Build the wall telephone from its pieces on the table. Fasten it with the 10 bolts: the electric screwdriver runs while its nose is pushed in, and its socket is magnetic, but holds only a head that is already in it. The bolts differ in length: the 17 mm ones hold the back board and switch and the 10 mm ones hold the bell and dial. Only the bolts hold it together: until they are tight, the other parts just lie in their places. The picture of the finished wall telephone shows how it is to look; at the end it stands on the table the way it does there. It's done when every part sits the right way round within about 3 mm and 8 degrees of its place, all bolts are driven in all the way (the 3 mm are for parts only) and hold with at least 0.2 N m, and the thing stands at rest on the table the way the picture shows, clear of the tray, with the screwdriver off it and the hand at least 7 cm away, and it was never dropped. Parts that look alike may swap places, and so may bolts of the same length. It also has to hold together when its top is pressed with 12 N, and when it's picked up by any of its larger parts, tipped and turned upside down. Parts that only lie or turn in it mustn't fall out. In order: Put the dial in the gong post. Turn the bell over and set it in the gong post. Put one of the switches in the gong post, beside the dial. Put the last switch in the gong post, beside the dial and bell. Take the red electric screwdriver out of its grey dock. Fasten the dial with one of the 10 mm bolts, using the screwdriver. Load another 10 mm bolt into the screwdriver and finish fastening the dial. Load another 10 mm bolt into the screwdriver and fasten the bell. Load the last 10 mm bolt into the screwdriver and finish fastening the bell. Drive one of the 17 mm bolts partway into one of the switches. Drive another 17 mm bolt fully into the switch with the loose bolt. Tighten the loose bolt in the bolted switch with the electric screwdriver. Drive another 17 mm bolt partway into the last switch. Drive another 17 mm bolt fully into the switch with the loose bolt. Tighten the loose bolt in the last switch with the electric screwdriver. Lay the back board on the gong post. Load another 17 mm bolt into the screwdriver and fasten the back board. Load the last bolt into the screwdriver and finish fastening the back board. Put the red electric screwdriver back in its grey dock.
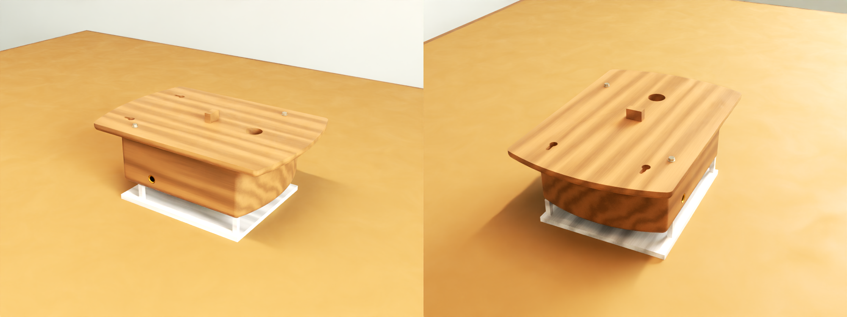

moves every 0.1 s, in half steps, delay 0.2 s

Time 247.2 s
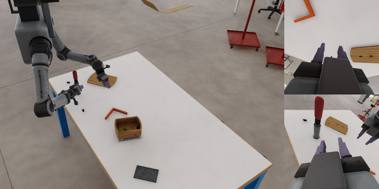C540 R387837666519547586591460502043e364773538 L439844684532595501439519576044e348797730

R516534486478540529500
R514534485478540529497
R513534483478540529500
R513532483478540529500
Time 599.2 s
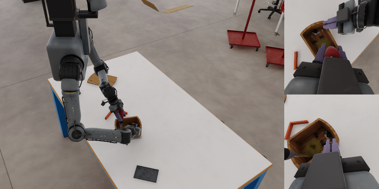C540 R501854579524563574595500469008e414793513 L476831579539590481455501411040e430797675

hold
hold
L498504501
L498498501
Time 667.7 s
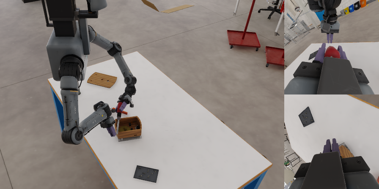C540 R462847554540586468419550530008e414782496 L467830597464510407429562534040e453773711

hold
hold
hold
hold
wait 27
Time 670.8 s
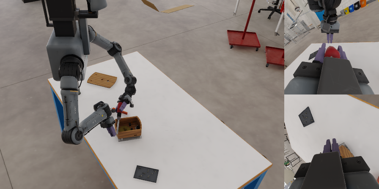C540 R462847554540586468419550530008e414782496 L467830597464510407429562534040e453773711

hold
hold
hold
hold
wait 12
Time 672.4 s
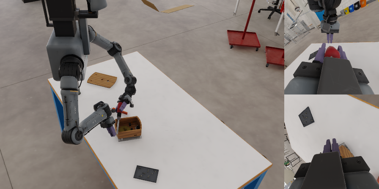C540 R462847554540586468419550530008e414782496 L467830597464510407429562534040e453773711

hold
hold
hold
hold
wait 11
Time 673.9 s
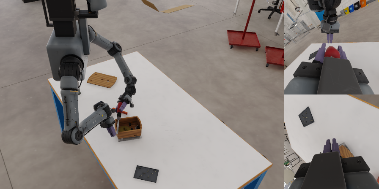C540 R462847554540586468419550530008e414782496 L467830597464510407429562534040e453773711

hold
hold
hold
hold
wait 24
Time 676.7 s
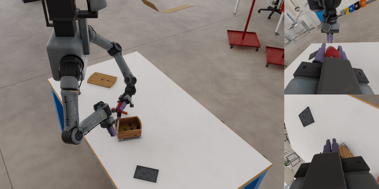C540 R462847554540586468419550530008e414782496 L467830597464510407429562534040e453773711

hold
hold
hold
hold
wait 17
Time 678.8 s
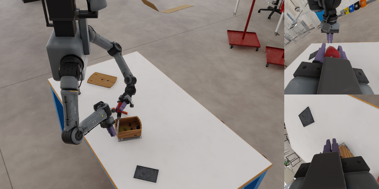C540 R462847554540586468419550530008e414782496 L467830597464510407429562534040e453773711

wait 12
R501500502502504499500 L505494497500494500500
R504500502504508495500 L511486496500488500500
R504502507509518492500 L521474492501480502500
R508502509515526489500 L537460488499470503500e466504534
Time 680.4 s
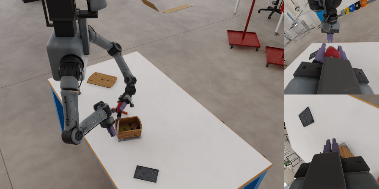C540 R463847554540586468420550532008e414782496 L468829597467511406428562532040e452773713

R509500511518534487500 L547450486499460503500
R511500515520540483500 L556442485500452504500
R509502516522542482500 L559436486500448504500
R511502515522544482500 L558436489500448504500
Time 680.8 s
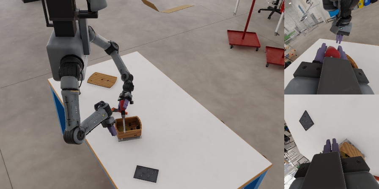C540 R464848556541586469434552555008e417782497 L477820594492511401421560513040e443775720

R513502513523544484500 L558438489500448504500
R512502516523542484500 L559438486499446503500
R512500516522542482500 L559438486500448504500
R512500516522544482500 L556442488501450506500
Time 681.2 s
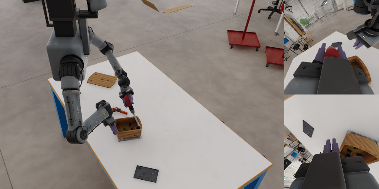C540 R467848560542586470464546581008e421782498 L490807591531513406420557482040e434780721

R512500516522544482500 L547454493503454512500e494530457
R510500513522542482500 L533472497505458520500
R510502513522542482500 L522492499507462528500
R511502515522544482500 L512506500507466535500
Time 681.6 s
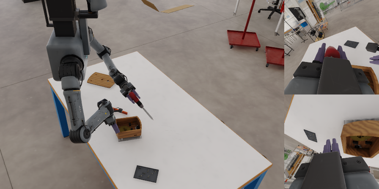C540 R469849563543585470500534594008e425782499 L501796589562520424428552454040e432786713

R512502516522542482500 L506514503506470538500
R510502517523542484500 L503518505507472540500
R510506513520538486500 L503520505508472542500
R508514509516530488500 L503520505506472543500
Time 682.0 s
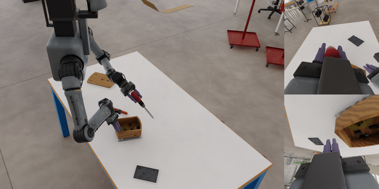C540 R471849567545584470535515593008e429782501 L503798590570543443429535439040e431792701

R509518507511520491500 L503520505506470543500
R505522504506512494500 L502518503508470542500
R501522502503506498500 L502516503507472540500
R500518500 L500518504507472540500
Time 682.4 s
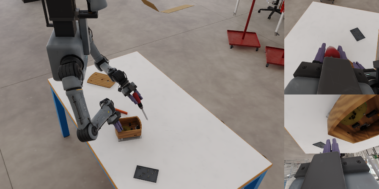C540 R473852569545584470554502584008e435782503 L504803591562568462436516425040e429797684

R500512500 L498522504507476535500
R500508500500500500500 L497528502506480529500
L498540504505486520500
L499550503503492512500
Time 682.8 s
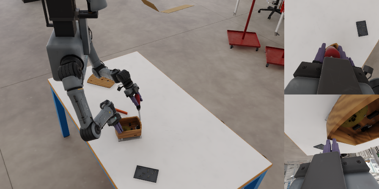C540 R473855569545584470555500583008e437781503 L504808592545586477449503414040e428797669

L499550503501496506500
L499544503501498502500
L499536503
L498524501
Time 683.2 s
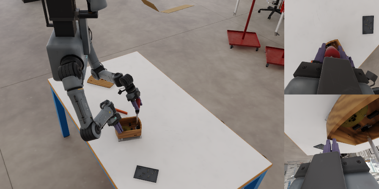C540 R473855569545584469556500583008e437781503 L504819592539590481454501411040e426798668

L500510500
L500502500
hold
hold
